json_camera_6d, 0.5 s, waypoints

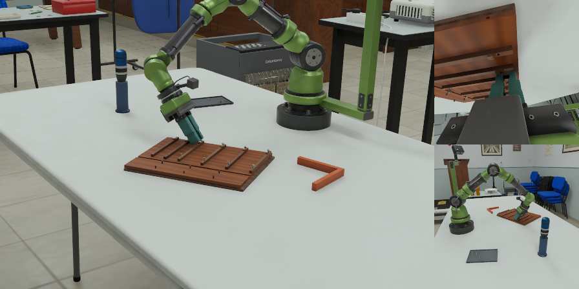R -59 -18 1745, 50 86 8, 38 -30 87, 12. Camera 598, 2 -94 -33
{"arm": {"position": [-0.059, -0.018, 1.745], "rotation": [-0.779, 0.406, 0.478, 0.382, -0.297, 0.875], "gripper": 0.012}}

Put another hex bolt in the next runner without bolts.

{"arm": {"position": [-0.064, -0.051, 1.745], "rotation": [-0.770, 0.385, 0.509, 0.422, -0.292, 0.858], "gripper": 0.015}}
